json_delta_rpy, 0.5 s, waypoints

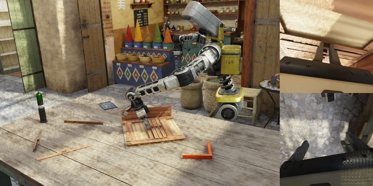R 327 -203 221, -1 1 -100, -1 100 1, 110. L 332 518 35, -31 -18 -94, 49 -87 0, 17. Base. Camera -175 1817 677, 37 -88 -30, -93 -37 -6

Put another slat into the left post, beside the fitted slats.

{"right": {"position": {"x": 0.5, "y": 0.7, "z": 0.1}}, "left": {"position": {"x": -2.7, "y": 0.8, "z": -2.0}, "rotation": {"roll": 0.2, "pitch": -0.3, "yaw": -0.1}, "grip": 0.09}}
